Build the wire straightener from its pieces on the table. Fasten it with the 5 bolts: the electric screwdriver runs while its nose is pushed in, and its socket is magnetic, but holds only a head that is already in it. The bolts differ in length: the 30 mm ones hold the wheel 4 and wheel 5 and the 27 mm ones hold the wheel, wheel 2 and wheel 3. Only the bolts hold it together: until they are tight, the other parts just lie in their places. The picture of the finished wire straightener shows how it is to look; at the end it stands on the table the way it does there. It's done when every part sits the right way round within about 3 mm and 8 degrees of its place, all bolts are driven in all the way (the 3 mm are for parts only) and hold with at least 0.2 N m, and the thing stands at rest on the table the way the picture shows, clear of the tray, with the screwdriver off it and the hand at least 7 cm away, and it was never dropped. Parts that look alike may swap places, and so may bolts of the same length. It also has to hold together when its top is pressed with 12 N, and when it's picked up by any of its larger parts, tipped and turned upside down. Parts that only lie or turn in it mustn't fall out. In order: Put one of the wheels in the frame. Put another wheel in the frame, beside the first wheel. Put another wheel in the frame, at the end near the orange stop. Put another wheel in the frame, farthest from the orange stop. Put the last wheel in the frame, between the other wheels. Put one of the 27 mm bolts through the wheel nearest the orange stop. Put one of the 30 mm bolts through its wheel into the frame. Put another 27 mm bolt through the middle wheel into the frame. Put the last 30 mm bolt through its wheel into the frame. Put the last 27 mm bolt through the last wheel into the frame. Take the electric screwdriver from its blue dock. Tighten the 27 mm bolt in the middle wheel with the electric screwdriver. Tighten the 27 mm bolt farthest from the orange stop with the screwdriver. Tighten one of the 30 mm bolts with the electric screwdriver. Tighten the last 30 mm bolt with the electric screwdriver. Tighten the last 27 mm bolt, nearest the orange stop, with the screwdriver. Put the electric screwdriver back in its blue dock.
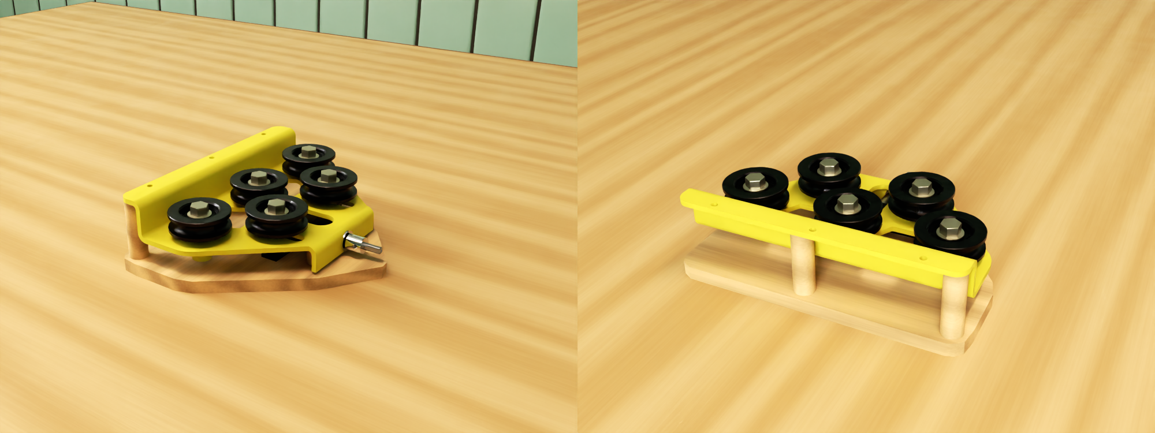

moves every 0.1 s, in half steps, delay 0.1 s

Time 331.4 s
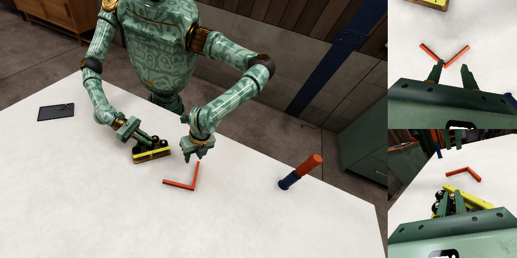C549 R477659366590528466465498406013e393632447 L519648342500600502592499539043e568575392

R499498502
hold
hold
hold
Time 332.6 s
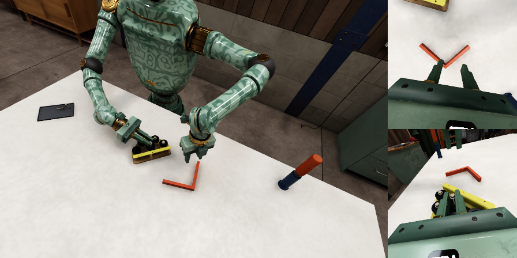C549 R477660366590528466465499406013e393632447 L519648342500600502592499539043e568575392

hold
R497502503
hold
R496502501
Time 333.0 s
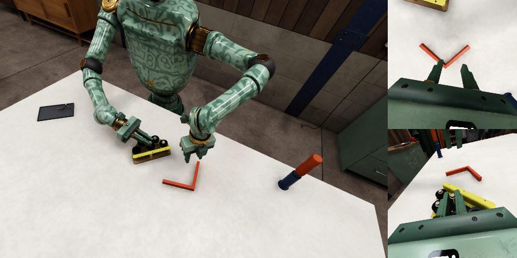C549 R477660367590528466465499406013e393633448 L519648342500600502592499539043e568575392

R496502499
R499502497
R501502496
hold
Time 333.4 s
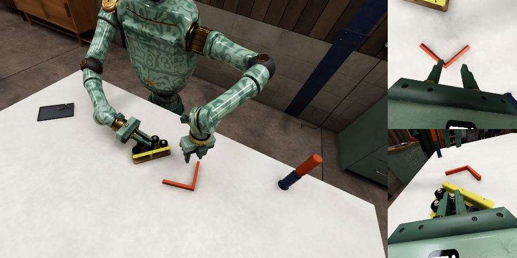C549 R476661366590528466465499406013e394632448 L519648342500600502592499539043e568575392

R503500499
R504500499
R504502501
R501502504
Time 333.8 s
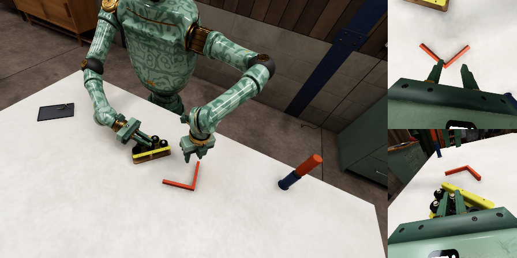C549 R477661366590528466465499406013e394633447 L519648342500600502592499539043e568575392

R499502504
hold
hold
hold
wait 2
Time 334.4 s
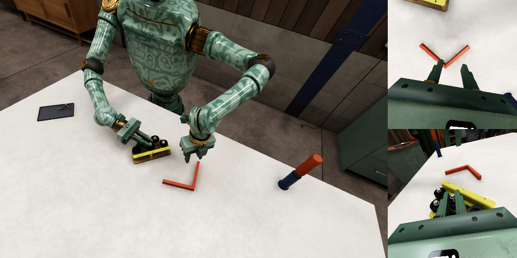C549 R477662366590528466465499406013e394633448 L519648342500600502592499539043e568575392

R499502502
R502506501
R502508501
R502506501
R500504500
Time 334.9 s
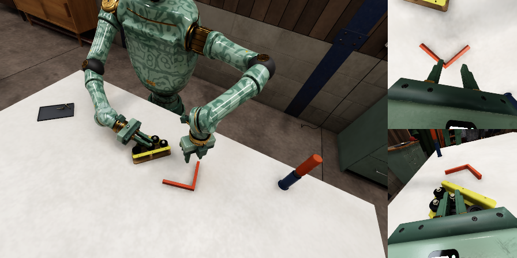C549 R477663366590528466465499406013e395633448 L519648342500600502592499539043e568575392

hold
hold
hold
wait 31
R499500502500500500514
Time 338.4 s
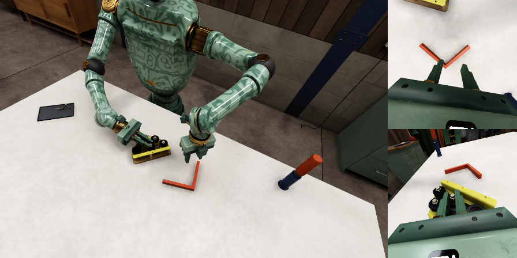C549 R477664366590528466465499406013e396633448 L519648342500600502592499539043e568575392

R499500502500500500507
hold
R500498500
R497490503
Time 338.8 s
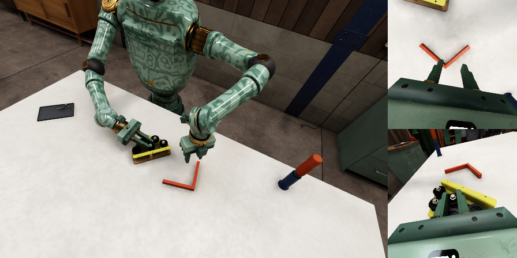C549 R477664366590528466465499406020e395633448 L519648342500600502592499539043e568575392

R487468508
R474456512504502499500
R469462516518506498500
R466476518528508499500
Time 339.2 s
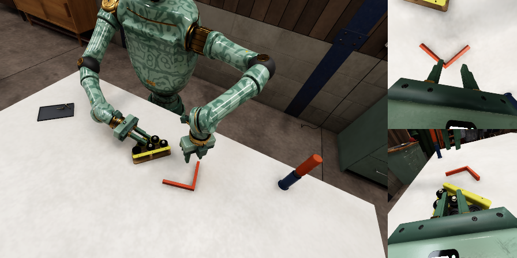C549 R472657368589530465462504407020e387631449 L519648342500600502592499539043e568575392

R464488517534510499500
R464496517537512498500
R461500520537512498500
R461498520536512500500
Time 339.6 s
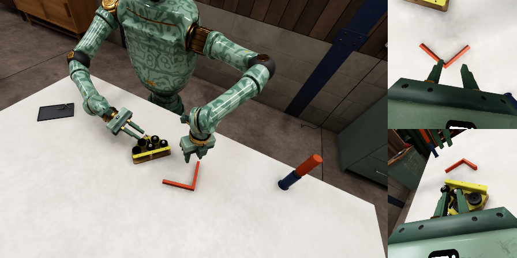C549 R464655372586538466455528415020e377625450 L519648342500600502592499539043e568575392

R462500523536510500500
R462500523536512500500
R461500520536514500500
R461500520534514499500
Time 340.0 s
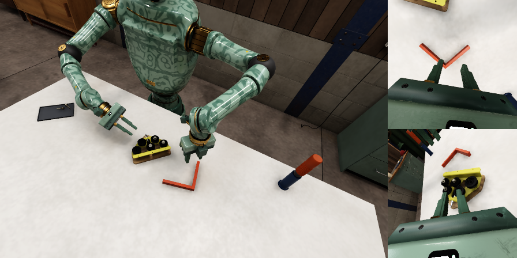C549 R456655376583546469447548430020e369619452 L519648342500600502592499539043e568575392

R461500520534516499500
R459500519533518501500
R459502519533518503500
R459502519533516501500
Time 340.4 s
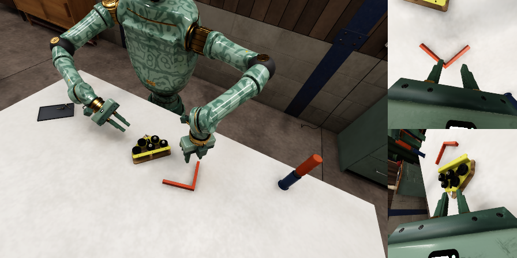C549 R447655379579554471439563452020e362614454 L519648342500600502592499539043e568575392

R459502519533516501500
R461502520533518501500
R460502522533518501500
R460502522533520503500
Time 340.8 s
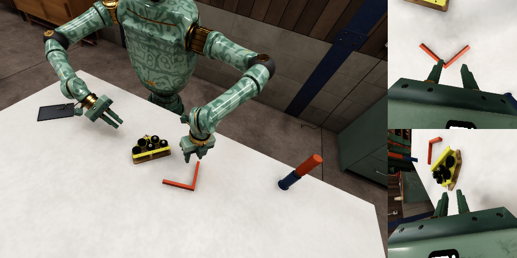C549 R439656383575561475434572477020e357609457 L519648342500600502592499539043e568575392

R463502521530522504500
R464502519528522504500
R461502520530522504500
R460500522530522504500
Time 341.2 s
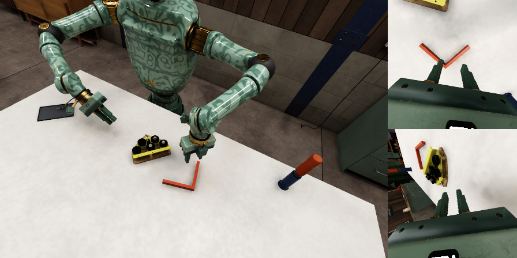C549 R430657387570568477431572505020e353603459 L519648342500600502592499539043e568575392

R458502521528524504500
R460502522528524504500
R460502522530524504500
R458504521530524504497
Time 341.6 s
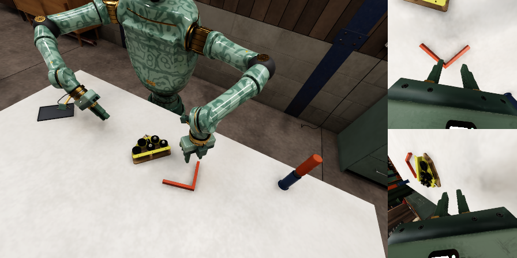C549 R421658391564574480433566533020e349598463 L519648342500600502592499539043e568575392

R459504519528524504507
R459504519526526505500
R459504519525528507500
R460502522525528507500
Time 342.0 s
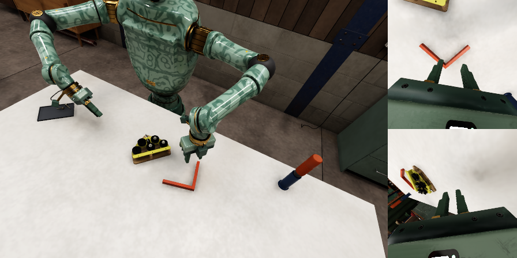C549 R412659395558580484440555558017e346594466 L519648342500600502592499539043e568575392

R461502520525528507500
R461502520525528507500
R460504522525528507500
R462504524523528506500
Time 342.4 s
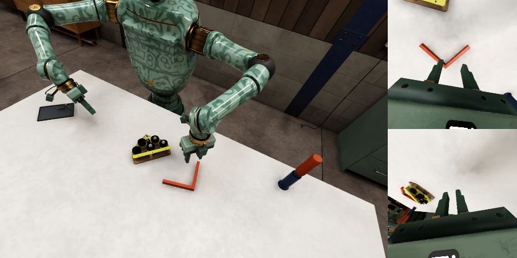C549 R403660399551585488452540578017e344590469 L519648342500600502592499539043e568575392

R462504523523528506500
R461504520523530508500
R462506518520530509500
R461506520520530509500
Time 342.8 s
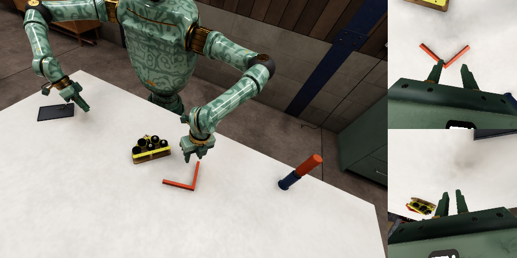C549 R395661404544589491470524592017e342587472 L519648342500600502592499539043e568575392

R460504522520530509500
R460502522520532509500
R460504522518532509500
R460504522518532509500
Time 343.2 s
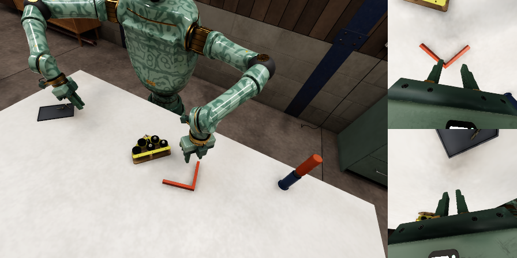C549 R386663408537593495491509599017e341585476 L519648342500600502592499539043e568575392

R460504522520532509500
R458506521519532511500
R459506519515532512500
R459506519513532511500
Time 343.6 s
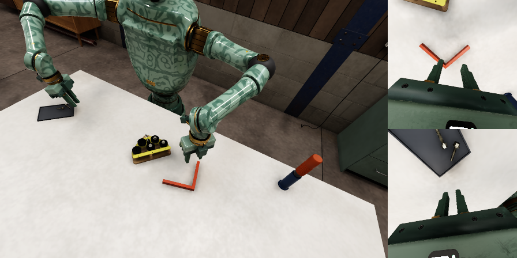C549 R377664413529596499515496599017e340583478 L519648342500600502592499539043e568575392

R461508520513532511500
R458508521512534513500
R458506521514534514500
R461504520512534513500
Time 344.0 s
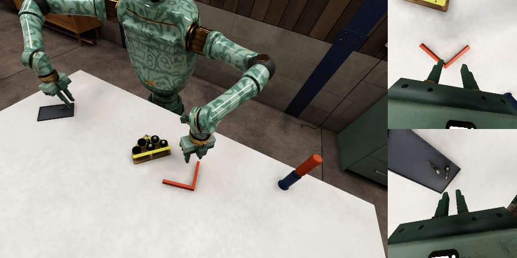C549 R368666418521598502540490591017e339582481 L519648342500600502592499539043e568575392

R461506520512532513500
R464506517511530510500
R472504513510524508500
R481502510506514506500
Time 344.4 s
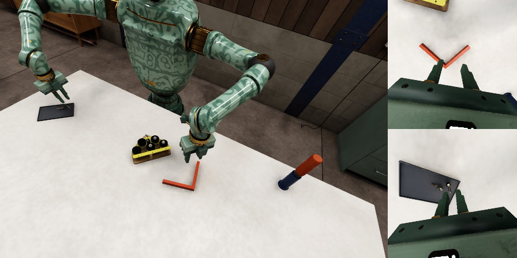C549 R360667422515599506560486579017e338581483 L519648342500600502592499539043e568575392

R492498506503506503500
hold
hold
hold
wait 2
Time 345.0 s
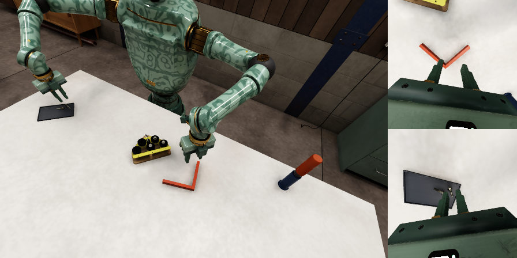C549 R359667422514599507562486577017e338581483 L519648342500600502592499539043e568575392

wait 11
R499504502
R499514502
R497522501
R497524501
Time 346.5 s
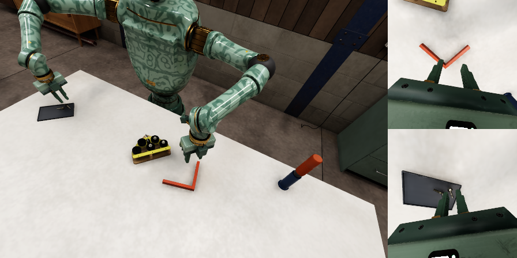C549 R359670422514599507562486577017e338582482 L519648342500600502592499539043e568575392

R497520503
R497510503
R499502502
hold
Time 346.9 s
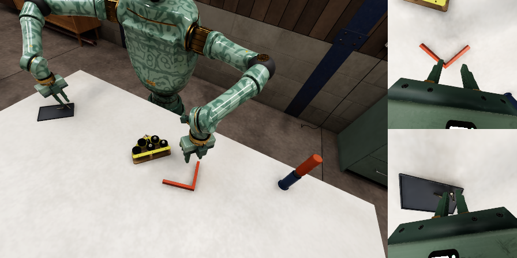C549 R358672423514599507562486577017e338584482 L519648342500600502592499539043e568575392

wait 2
R500502500
R500506500
R500510500
R500510500
R500508500
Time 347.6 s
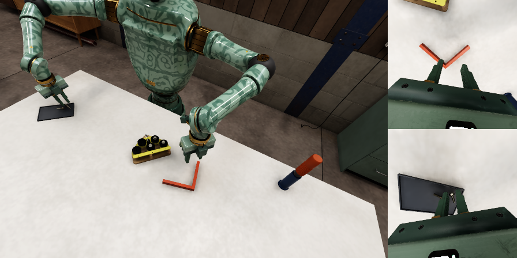C549 R358674423514599507562486577017e338585481 L519648342500600502592499539043e568575392

R500506500
R499506502e501496496
R499506502
R500504500
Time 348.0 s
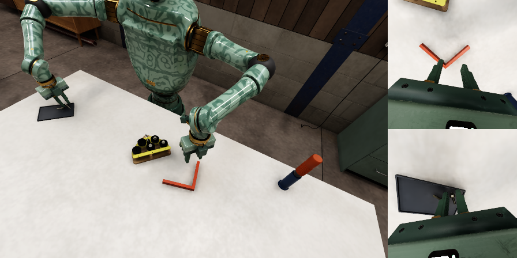C549 R358676423514599507562486577017e339585481 L519648342500600502592499539043e568575392

hold
hold
hold
hold
R500500500500500500482
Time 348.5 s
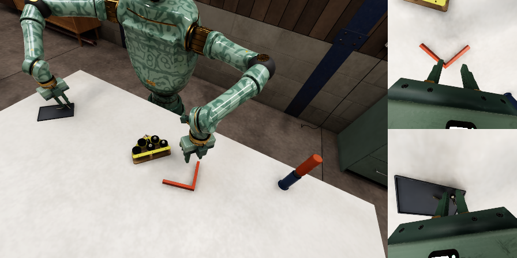C549 R358676422514599507562486577017e339585480 L519648342500600502592499539043e568575392

hold
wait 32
R501496503
R502476501
R503450499498498499500
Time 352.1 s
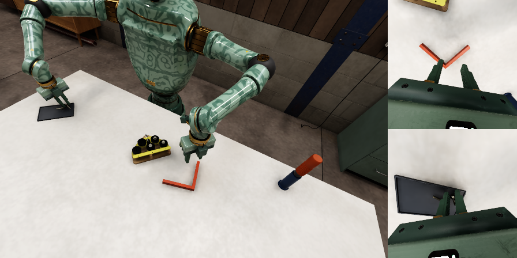C549 R358676423514599507562486577013e339584481 L519648342500600502592499539043e568575392

R513442494494490498500
R523448489491482495500
R531462485491474490500
R534472482487470489500
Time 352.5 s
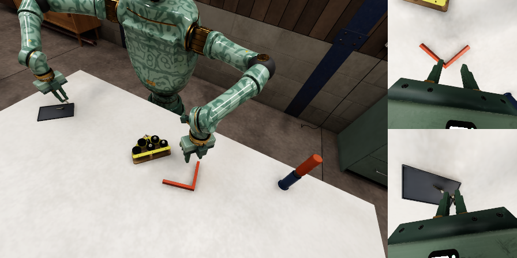C549 R361666421515599504556488582013e338580483 L519648342500600502592499539043e568575392

R538478482485468488500
R542480483485468488500
R543482481483466488500
R542482479483466488500
